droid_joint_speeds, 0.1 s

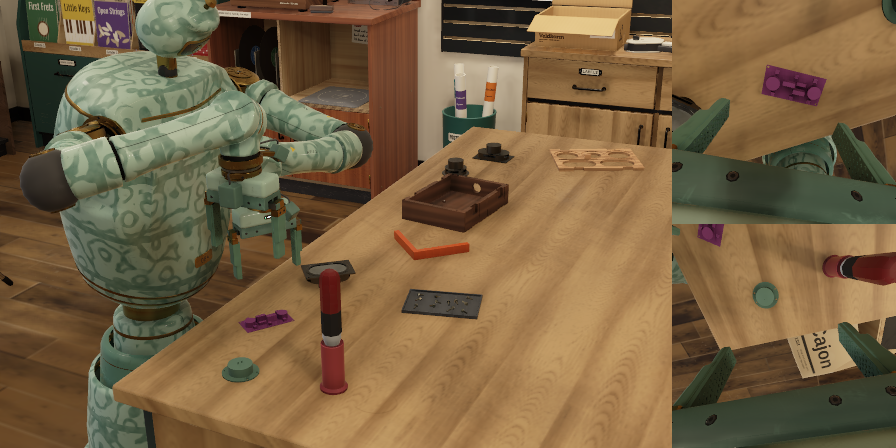R joints 122 58 -92 110 -119 124 -80, 471 -281 259, 1 0 -100, 100 0 1, 110. L joints 88 0 -82 105 122 -126 113, 367 -73 115, 1 0 -100, -56 -83 0, 110. Torso joints 231. Base. Camera 1284 -1428 855, -46 81 -38, 88 48 -3

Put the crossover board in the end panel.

[0.00, 0.00, 0.00, 0.00, 0.00, 0.00, 0.00, 0.00, 0.00, 0.00, 0.00, 0.00, 0.00, 0.00, 0.00, 0.00, 0.000, 0.008, -0.044, 0.00]
